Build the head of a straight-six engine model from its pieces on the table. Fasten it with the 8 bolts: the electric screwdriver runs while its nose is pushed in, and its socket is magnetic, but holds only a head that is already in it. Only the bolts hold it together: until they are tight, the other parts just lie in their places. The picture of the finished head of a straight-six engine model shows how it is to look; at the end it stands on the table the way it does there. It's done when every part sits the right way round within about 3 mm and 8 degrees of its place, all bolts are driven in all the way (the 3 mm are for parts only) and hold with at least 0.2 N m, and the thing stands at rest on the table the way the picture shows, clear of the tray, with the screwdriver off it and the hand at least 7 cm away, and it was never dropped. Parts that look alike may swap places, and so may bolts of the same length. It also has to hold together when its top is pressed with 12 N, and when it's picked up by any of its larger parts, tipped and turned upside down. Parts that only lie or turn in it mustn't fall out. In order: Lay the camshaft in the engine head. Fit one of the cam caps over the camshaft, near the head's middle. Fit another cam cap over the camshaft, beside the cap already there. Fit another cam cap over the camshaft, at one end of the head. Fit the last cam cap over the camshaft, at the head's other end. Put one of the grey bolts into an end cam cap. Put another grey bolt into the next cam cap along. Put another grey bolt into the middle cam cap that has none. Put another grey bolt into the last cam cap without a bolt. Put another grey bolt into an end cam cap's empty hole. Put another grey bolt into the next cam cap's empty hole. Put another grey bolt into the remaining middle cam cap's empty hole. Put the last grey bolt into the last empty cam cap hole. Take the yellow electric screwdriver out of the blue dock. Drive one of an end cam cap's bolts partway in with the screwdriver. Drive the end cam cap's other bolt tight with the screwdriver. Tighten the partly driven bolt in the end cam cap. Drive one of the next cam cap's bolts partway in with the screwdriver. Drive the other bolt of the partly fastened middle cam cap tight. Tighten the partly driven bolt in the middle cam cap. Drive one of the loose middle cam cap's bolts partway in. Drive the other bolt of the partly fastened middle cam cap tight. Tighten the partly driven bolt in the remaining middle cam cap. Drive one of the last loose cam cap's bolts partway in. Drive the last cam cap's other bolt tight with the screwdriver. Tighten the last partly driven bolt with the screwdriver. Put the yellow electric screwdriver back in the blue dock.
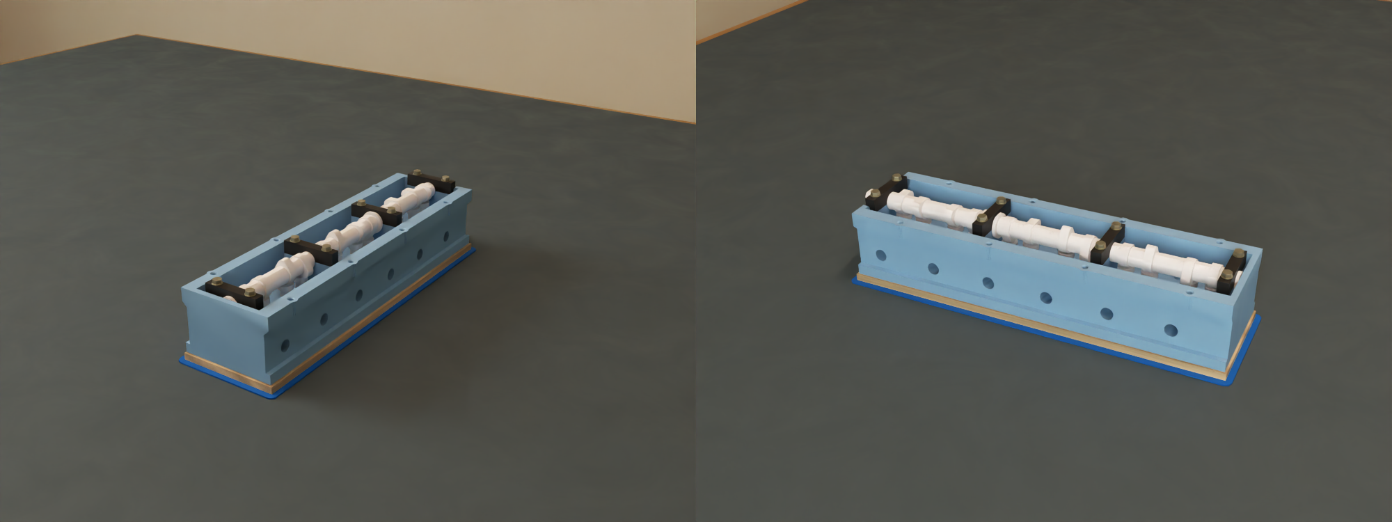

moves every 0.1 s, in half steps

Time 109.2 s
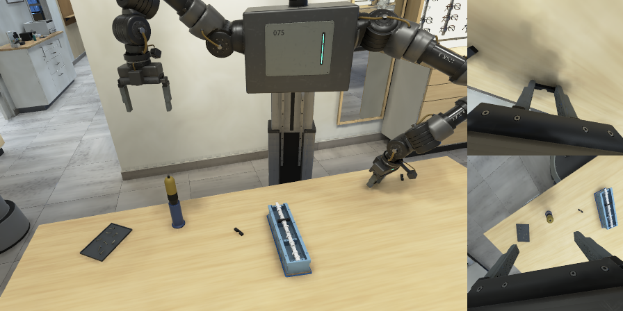C531 R433583455500600500599500487110e421483510 L626689492483594530413500451039e688587465

L500494500497502501500
L500490500495504502500
L500488500491510507500
L502490501485520512500
L501492503477528517500
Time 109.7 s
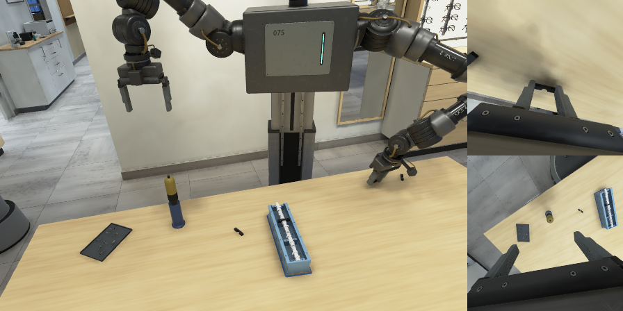C531 R433583454500600500599500487110e421483510 L626687492480595524408491461039e691585468

L499494502471536524500
L499496502465540526500
L499496502464542525500
L499498502462542523500
L499498502459542520500
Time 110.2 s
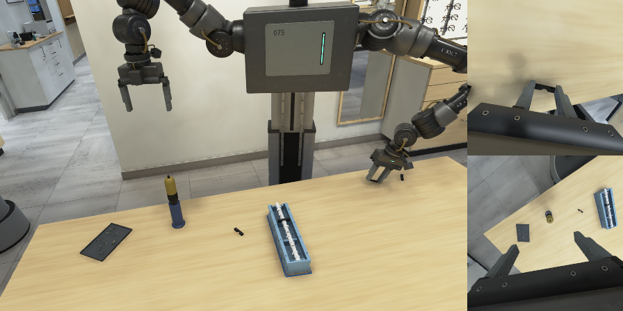C531 R433583455500600500599500487110e421483510 L626686493467594507406467498039e699581482

L499498502457540519500
L499498502455540518500e511498534
L499498502456540516500
L499498502455540514500
L499498502454538511500
